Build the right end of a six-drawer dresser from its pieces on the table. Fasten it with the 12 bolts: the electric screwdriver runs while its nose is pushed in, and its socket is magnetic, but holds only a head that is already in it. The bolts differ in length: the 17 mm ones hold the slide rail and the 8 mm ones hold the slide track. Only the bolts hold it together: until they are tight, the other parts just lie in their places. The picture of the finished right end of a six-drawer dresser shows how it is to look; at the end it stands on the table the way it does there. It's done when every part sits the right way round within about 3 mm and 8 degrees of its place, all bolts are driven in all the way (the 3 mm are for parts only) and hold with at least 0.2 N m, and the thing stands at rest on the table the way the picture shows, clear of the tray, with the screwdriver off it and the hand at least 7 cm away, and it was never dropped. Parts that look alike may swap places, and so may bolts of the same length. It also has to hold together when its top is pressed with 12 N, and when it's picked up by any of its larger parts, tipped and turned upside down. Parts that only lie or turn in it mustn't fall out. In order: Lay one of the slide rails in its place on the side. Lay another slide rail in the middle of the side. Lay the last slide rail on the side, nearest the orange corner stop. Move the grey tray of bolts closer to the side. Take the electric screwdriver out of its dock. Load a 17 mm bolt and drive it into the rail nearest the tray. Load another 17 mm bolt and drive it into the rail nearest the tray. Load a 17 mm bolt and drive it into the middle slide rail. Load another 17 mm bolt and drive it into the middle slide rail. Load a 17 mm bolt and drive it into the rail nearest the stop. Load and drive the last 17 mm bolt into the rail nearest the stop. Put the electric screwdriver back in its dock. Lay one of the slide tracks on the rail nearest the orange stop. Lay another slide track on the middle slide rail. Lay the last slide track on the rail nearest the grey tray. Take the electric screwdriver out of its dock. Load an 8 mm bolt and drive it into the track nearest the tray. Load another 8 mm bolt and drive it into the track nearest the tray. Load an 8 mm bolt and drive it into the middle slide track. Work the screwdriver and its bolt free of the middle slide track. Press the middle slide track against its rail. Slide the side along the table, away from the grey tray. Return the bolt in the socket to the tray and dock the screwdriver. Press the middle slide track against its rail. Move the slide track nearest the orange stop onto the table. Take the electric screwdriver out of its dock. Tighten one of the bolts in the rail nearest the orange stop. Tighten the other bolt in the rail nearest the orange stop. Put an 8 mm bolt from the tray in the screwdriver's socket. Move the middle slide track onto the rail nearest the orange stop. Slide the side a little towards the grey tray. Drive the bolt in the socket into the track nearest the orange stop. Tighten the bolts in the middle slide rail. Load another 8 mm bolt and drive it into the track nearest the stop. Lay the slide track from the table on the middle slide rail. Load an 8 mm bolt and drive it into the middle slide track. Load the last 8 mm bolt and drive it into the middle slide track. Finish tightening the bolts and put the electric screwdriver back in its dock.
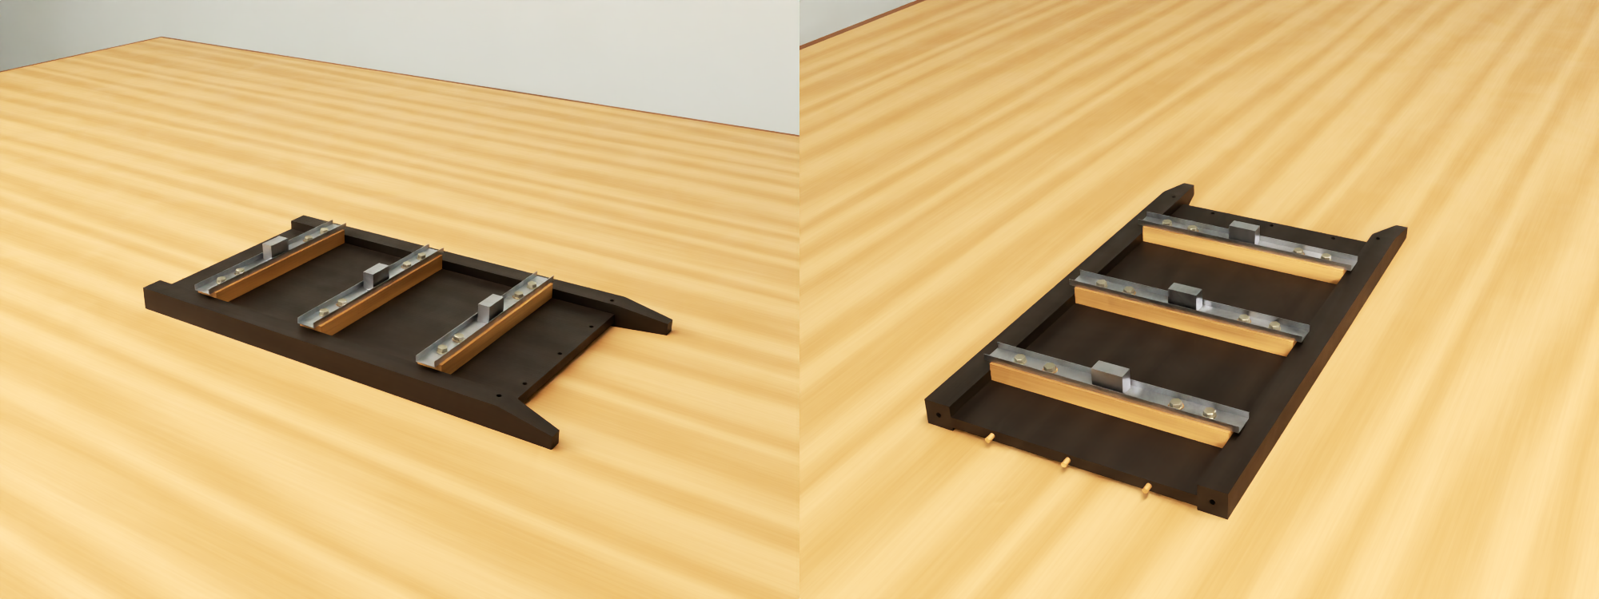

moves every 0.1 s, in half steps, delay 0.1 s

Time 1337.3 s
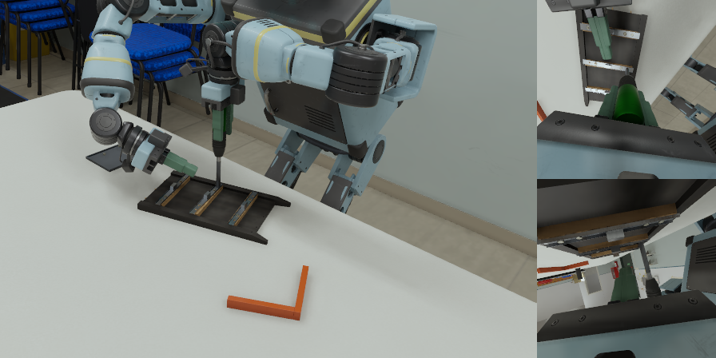C530 R467657525590540484518498598000e417581587 L481638533502600497542502591030e541581487

R480496498498548507500
R481492495495548504500
R482492496493548498500
R480492498489546493500
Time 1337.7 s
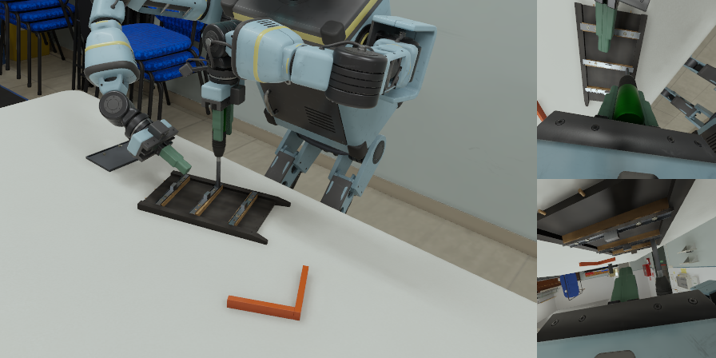C530 R463656524577543453552502586000e408577601 L481638533502600497542502591030e541582487

R479490499489544489500
R479488499486544485500
R480490500490538487500
R482496504495528491500
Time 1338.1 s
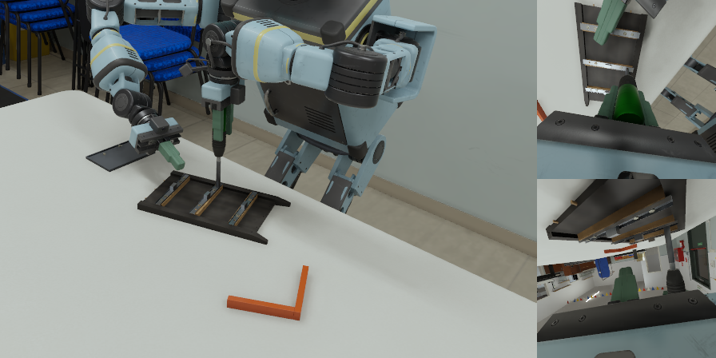C530 R458654525560532427577502564000e398592621 L481638533502600497542502591030e541582487

R488496501497522492500
R488498501497522492500
R488500504502520496500
R488500507507518499500
